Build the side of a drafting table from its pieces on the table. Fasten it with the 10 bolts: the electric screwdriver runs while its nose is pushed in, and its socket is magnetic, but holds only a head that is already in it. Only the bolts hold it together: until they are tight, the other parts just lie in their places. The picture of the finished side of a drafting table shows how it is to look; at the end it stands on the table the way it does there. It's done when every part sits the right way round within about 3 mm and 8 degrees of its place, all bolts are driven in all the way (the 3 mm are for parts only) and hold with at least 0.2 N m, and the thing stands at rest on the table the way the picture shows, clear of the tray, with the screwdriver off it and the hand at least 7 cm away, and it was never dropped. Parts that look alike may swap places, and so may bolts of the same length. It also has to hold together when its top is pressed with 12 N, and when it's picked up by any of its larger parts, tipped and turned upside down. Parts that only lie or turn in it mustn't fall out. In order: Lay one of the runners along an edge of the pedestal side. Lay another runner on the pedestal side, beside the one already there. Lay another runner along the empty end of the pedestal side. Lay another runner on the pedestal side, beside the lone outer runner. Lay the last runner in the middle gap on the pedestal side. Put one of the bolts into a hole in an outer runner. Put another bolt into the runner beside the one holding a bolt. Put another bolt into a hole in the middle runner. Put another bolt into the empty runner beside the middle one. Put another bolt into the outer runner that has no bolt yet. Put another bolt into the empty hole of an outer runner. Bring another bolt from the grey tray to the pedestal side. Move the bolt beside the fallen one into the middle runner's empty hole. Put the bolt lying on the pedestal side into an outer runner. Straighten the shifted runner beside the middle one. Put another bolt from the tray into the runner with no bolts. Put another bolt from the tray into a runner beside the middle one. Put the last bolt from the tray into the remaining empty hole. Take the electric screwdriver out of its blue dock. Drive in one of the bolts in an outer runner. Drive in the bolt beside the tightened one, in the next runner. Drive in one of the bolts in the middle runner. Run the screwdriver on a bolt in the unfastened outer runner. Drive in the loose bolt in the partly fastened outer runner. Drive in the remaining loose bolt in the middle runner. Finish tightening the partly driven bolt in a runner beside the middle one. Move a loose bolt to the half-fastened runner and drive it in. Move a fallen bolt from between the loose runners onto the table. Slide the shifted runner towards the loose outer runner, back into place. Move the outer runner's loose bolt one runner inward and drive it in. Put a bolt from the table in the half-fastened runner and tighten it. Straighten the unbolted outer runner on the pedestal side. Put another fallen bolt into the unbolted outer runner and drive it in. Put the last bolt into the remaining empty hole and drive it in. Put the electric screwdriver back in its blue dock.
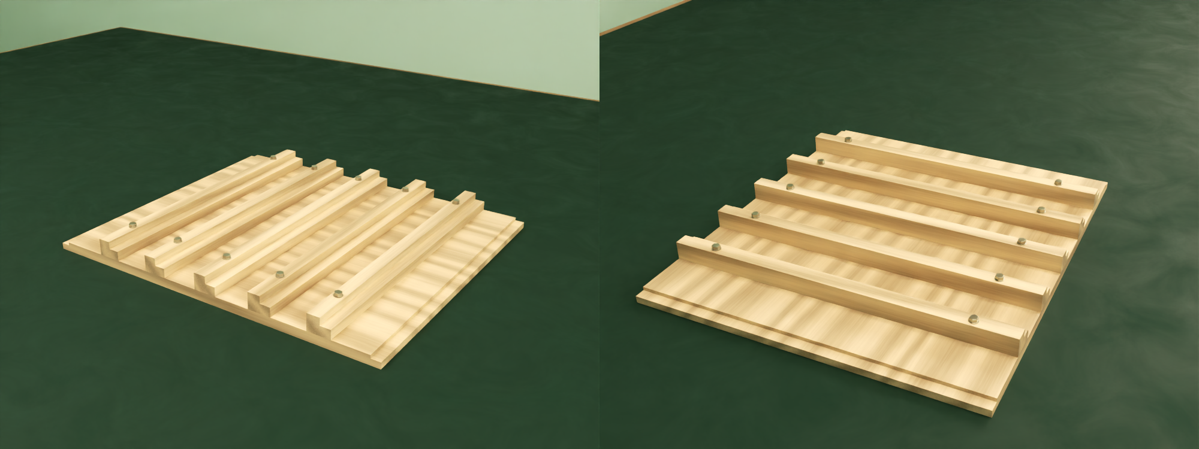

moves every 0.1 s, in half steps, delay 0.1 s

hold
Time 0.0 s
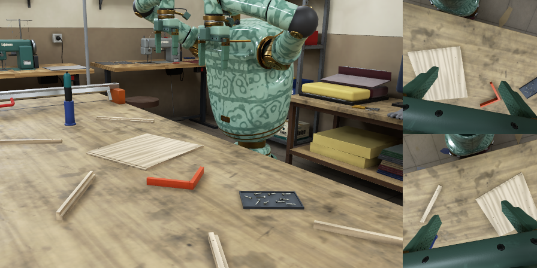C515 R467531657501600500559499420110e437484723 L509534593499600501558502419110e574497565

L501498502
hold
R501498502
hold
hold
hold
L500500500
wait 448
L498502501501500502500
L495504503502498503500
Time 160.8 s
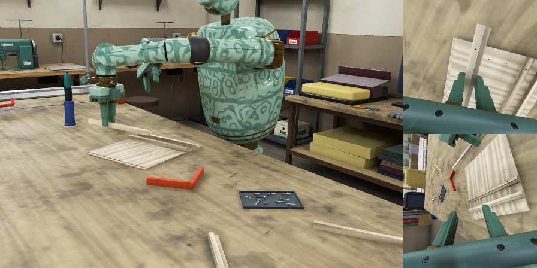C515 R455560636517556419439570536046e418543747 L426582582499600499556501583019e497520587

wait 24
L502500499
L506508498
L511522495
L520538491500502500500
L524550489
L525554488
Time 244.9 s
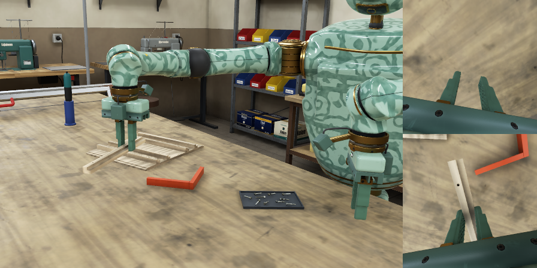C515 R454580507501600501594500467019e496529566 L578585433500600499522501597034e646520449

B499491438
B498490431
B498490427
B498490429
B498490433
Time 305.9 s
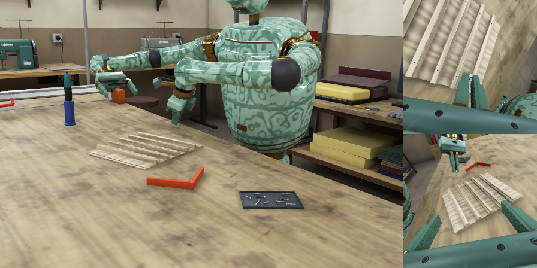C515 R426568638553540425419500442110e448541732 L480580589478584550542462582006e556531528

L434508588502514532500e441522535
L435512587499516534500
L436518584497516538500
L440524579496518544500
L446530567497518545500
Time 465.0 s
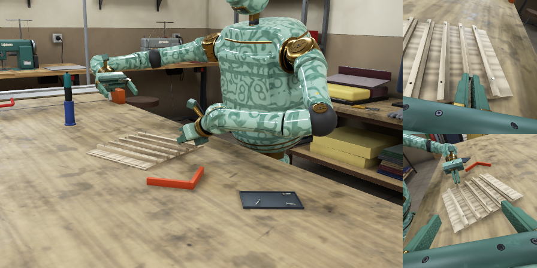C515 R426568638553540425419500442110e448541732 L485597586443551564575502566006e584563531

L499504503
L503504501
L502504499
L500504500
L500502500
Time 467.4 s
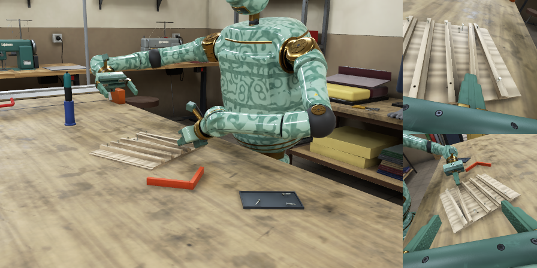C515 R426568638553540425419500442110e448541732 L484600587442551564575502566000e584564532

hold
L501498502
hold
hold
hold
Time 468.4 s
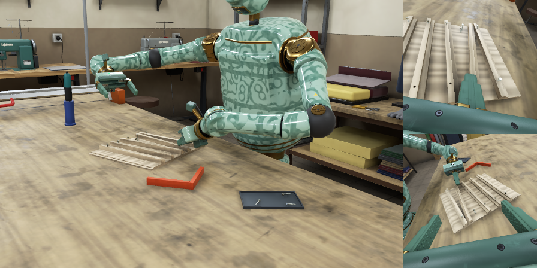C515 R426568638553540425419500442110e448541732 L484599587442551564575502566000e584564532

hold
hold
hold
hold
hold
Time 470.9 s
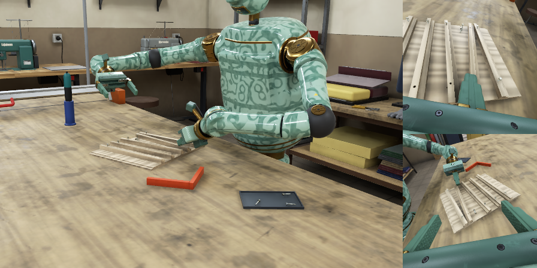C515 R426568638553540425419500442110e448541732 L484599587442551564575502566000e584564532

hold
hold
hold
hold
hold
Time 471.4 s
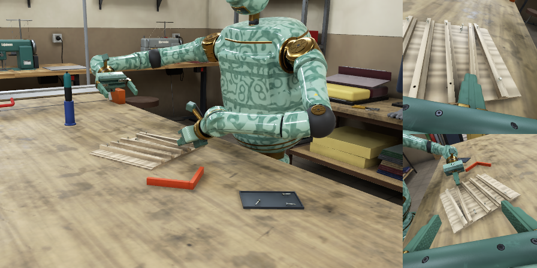C515 R426568638553540425419500442110e448541732 L484599587442551564575502566000e584564532

hold
hold
hold
hold
hold
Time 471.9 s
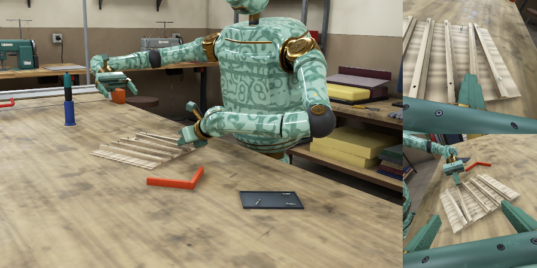C515 R426568638553540425419500442110e448541732 L484599587442551564575502566000e584564532

hold
hold
hold
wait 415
L502496499
L500492500
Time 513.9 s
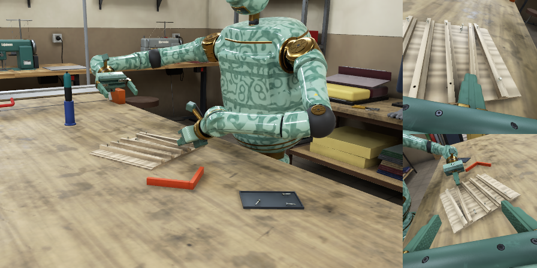C515 R426568638553540425419500442110e448541732 L484599587442551564575502566000e584564532

L500486500499500498500
L500480500497500495500
L502474499493498490514
L501472497487496480507
L501474494478492471500
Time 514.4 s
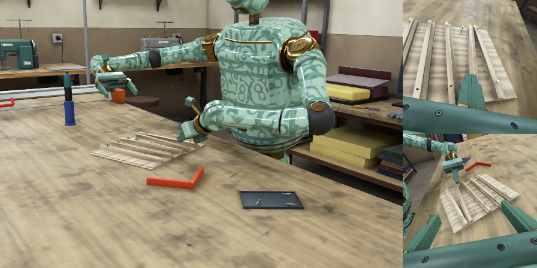C515 R426568638553540425419500442110e448541732 L484595587444555562575501567012e582561530

L500482493473490463510
L501490490465486456520
L498496487460484452500
L498498482457484450524
L498500482458482451500
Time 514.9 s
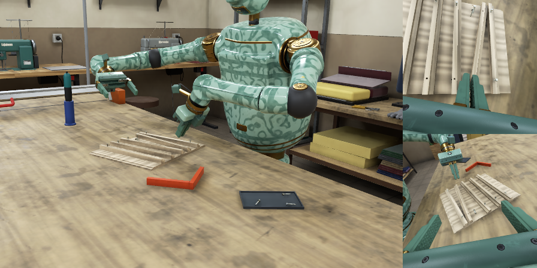C515 R426568638553540425419500442110e448541732 L484591584463584539566495575004e566547528

L498498482458482456500
L500498486464486464500
L501498490471490471500
L501498494481492482500
L499498496488496489500
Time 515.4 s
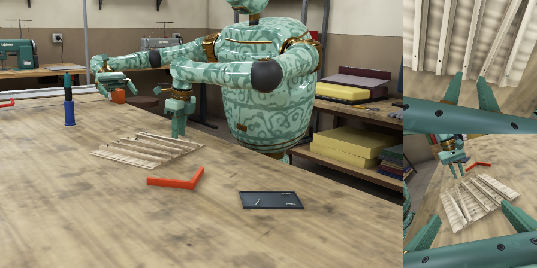C515 R426568638553540425419500442110e448541732 L484590580494600504554500584028e544532535

hold
L502498499499500498500
hold
hold
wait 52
L501506502
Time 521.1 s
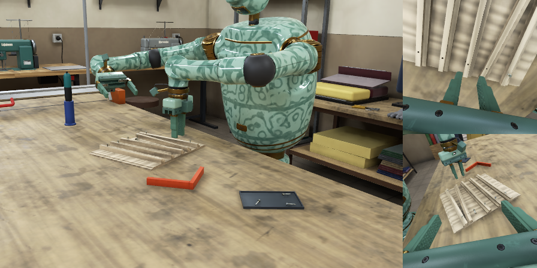C515 R426568638553540425419500442110e448541732 L484590580499600499552502585028e540530537

L502518499500502500500
L502532499
L502540496500504500500
L501540497
L502532499
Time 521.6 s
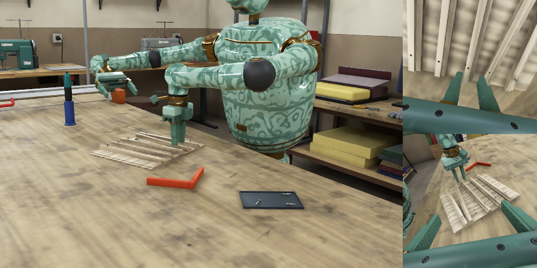C515 R426568638553540425419500442110e448541732 L484597579499600499554501584028e540533537

L501524502
L500518500
L500514500
L500510500
L499506498
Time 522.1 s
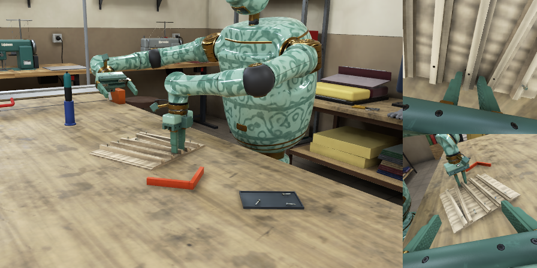C515 R426568638553540425419500442110e448541732 L484603579499600499554501584028e541537538

hold
L501500497
L499498496
hold
L498498497
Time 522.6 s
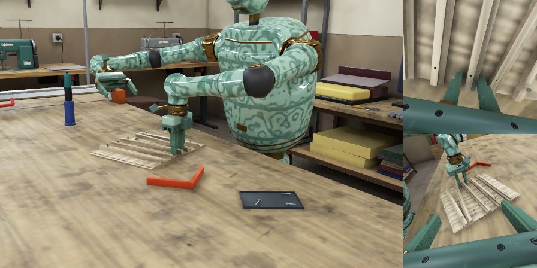C515 R426568638553540425419500442110e448541732 L483604578499600499554501584028e541537538

hold
L499498498
L501500497
L499500496
hold
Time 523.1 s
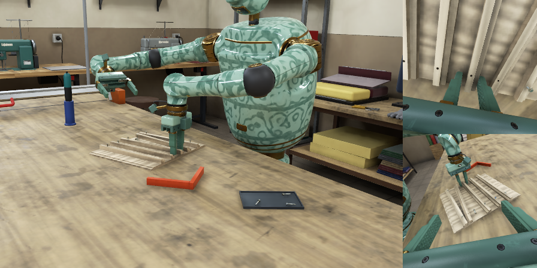C515 R426568638553540425419500442110e448541732 L483604578499600499554501584028e541537538

L499498498
hold
hold
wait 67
R503500498507504496500
R504502495515508490500 L501496502
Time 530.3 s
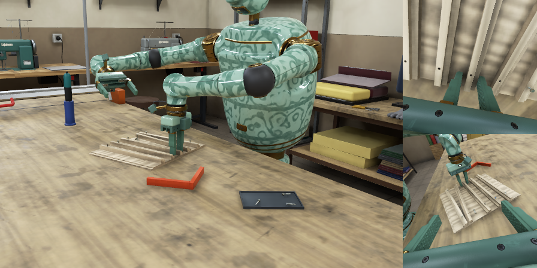C515 R426568638553540425419500442110e448541732 L483604577499600499554501584028e541537538

R508506490527516482500 L502490503
R511510488538522474500 L502482503
R514510486546528469500 L503472501503502501500
R513510484548534468495 L503462498506504506503
R515510480548536468500 L503456491516508513500
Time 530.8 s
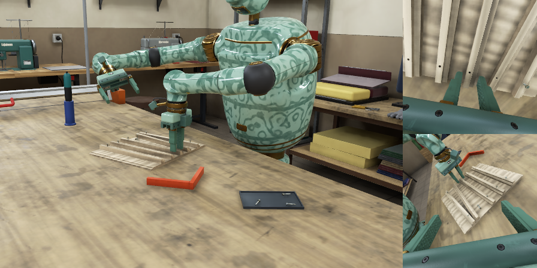C515 R428570636550550429413529459110e447539731 L483600578499600500555501584028e541535537

R517508482546536469475 L506454484526512521520
R515506483543532474500 L507458478532514527500
R512506485536530478461 L506460477533514528534
R509506489529526483500 L505466479531514528500
R509504492524524486467 L505468482528512527525
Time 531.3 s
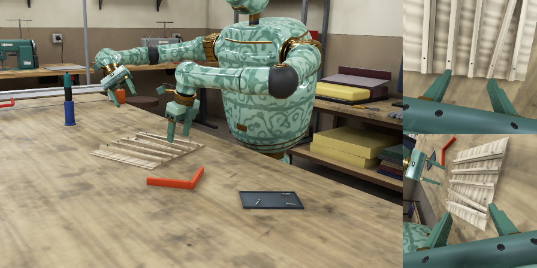C515 R432573631545564438420559504052e445536728 L484589573481596523563494577081e557536528

R511504491524524486500 L504464481529512529500
R511504488528530484495 L506460477531512532504
R513504484534538479500 L507454471535514537500
R515506483539544479500 L508446468538514542500
R514506481540548478500 L509446470538514542500
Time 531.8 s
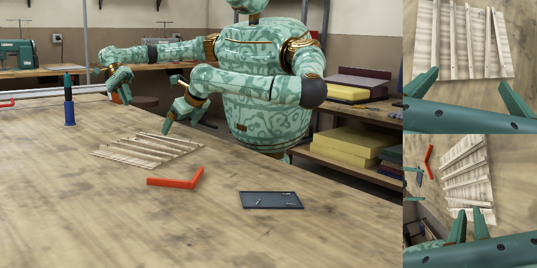C515 R434575629539573444436565540014e444535725 L485580567461577550574494567110e576542524

R515506480540552478500 L508452473534512540500
R517508482542556479500e489482469 L505464479526508531500
R515508483541556482500 L503476486516504520500
R515506483538558484500 L502488496509502511500
R513508484536560485500 L502496499
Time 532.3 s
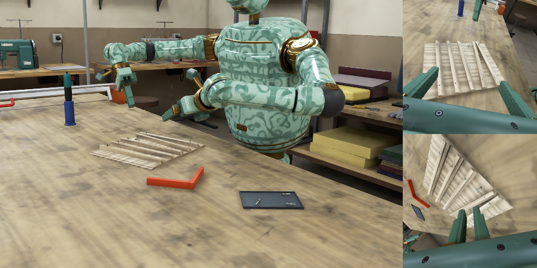C515 R439577624531585457478550584014e441531718 L486569560447547570580502559110e586548525

R513510484534560487500
R513510484534562489500
R513512487533562492500
R509512489532564493500
R508514490530566494500
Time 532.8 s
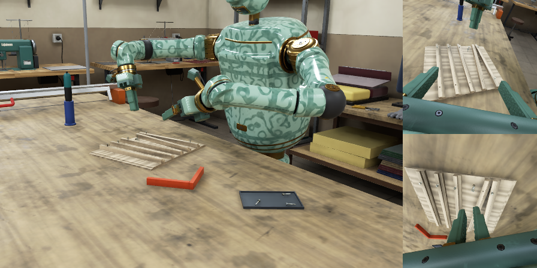C515 R442580620521594471533521592014e439529708 L486569560446545571581502559110e587549525

R508516490528566498500
R507518493526566499500
R507518496524566500500
R503520498524566503500
R502520499522566507500
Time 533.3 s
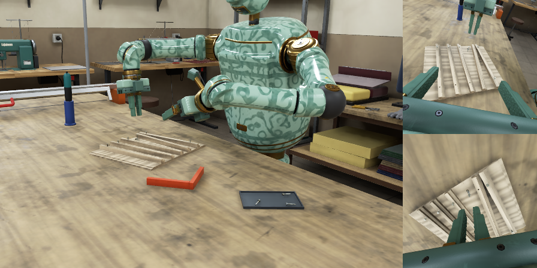C515 R444585618511599487581499559014e438529698 L486569560446545571581502559110e587549525

R502526499517560508500
R503530501514550507500
R501532502511534505500
R501532502506518501500e502510489
R501526502503508501500
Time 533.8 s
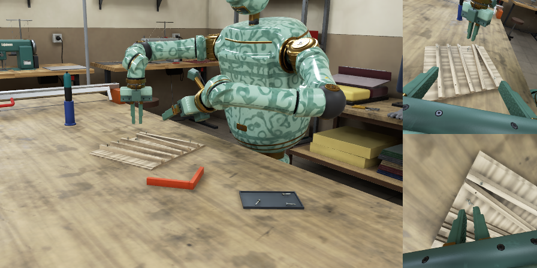C515 R444592617501600499599499514014e439531690 L486569560446545571581502559110e587549525

R501516502
hold
hold
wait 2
R500500500
hold
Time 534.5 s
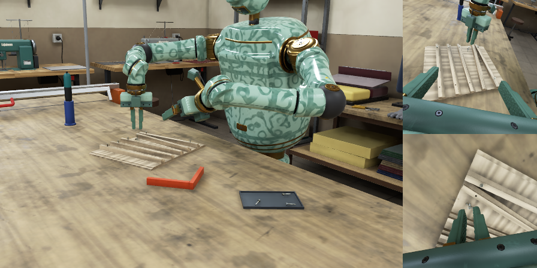C515 R444596617501600501599499510014e439532689 L486569560446545571581502559110e587549525

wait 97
R501502502
R500508500
R502516499
R502522499
R502520499
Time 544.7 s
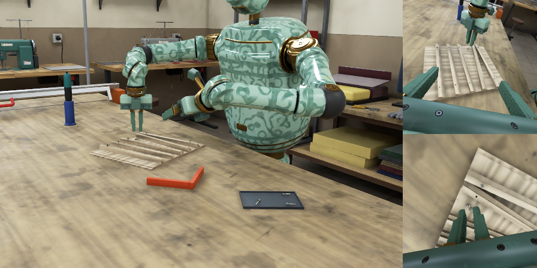C515 R445599617501600501599499510014e439534689 L486569560446545571581502559110e587549525

R500516500
R501512502
R501510502
R500506500
R502504499
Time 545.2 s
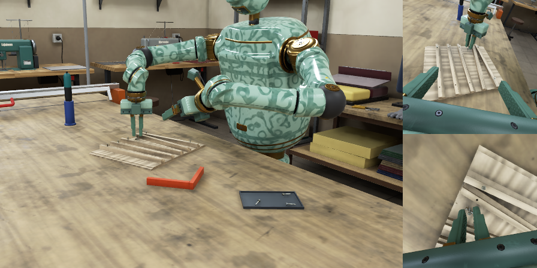C515 R444603617501600501599499510014e439536689 L486569560446545571581502559110e587549525

hold
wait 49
R498498501
hold
hold
R501500502500500500496
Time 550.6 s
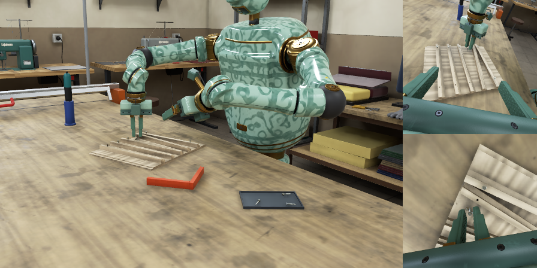C515 R444603617501600501599499510014e439536688 L486569560446545571581502559110e587549525

hold
R500500500498500501496
R500498500498500501505
hold
R501498502500500500505
hold
R500500500500500500505
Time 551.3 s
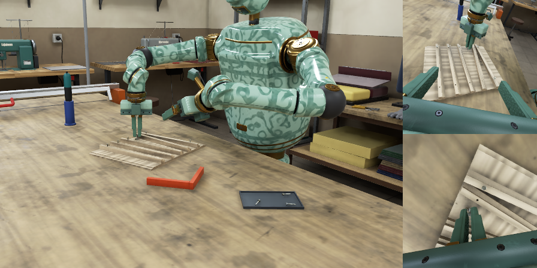C515 R444603617501600500599499510007e439537689 L486569560446545571581502559110e587549525

hold
hold
hold
hold
hold
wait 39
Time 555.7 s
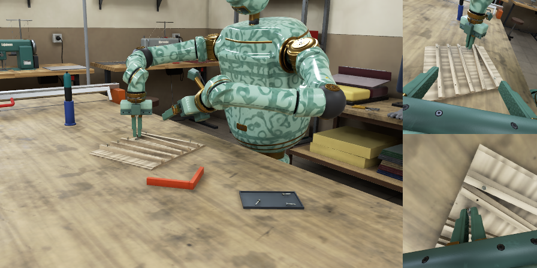C515 R444603617501600500599499510007e439536689 L487569560446545571581502559110e587549525

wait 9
R500500500500494500500
R500500500500486500500
R500500500500472500500
R500500500500456500500
R500500500500442500500
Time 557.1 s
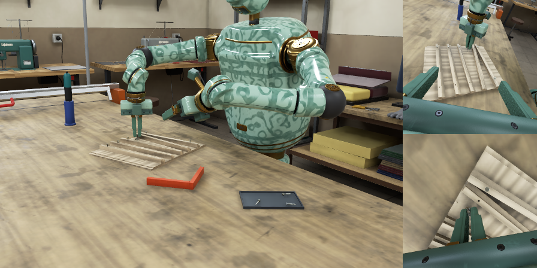C515 R444603617501600500597499525007e439536689 L487569560446545571581502559110e587549525

R500498500500432500500
R500498500498424501500
R500500500498422501500
R501500502500420500500
R501500502500420500500
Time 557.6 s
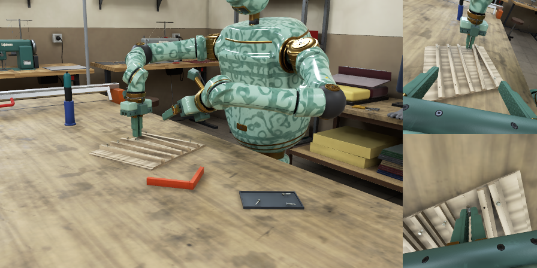C515 R444603618501600501561499579007e439533688 L487569560446545571581502559110e587549525

R500500500500420500500
R500498500500422500500
R500498500500422500500
R498500501498422501500
R498500501498420501500
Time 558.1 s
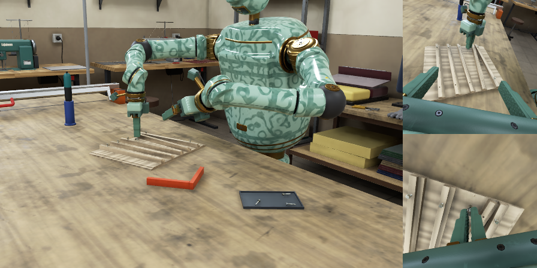C515 R443603618501600501493499600007e439529687 L486569560446545571581502559110e587549525

R500500500498420501500
R500500500501420502500
R500500500501422502500
R498500501500422500500
R498500501498422501500
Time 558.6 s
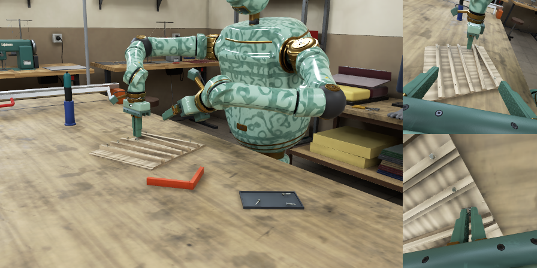C515 R443603618500600501428499570007e439525686 L487569560446545571581502559110e587549525

R500500500498422501500e501482494
R500500500500420500500
R500500500500420500500
R500498500500422500500
R500498500500422500500
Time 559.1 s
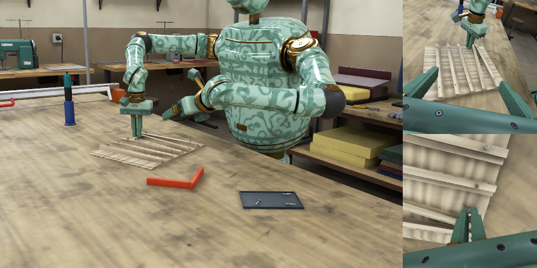C515 R442603617499600500400499505007e439522685 L487569560446545571581502559110e587549525

R500498500500420500500
R500498500500420500500
R500500500500422500500
R500500500500420500500
R500498500500420500500
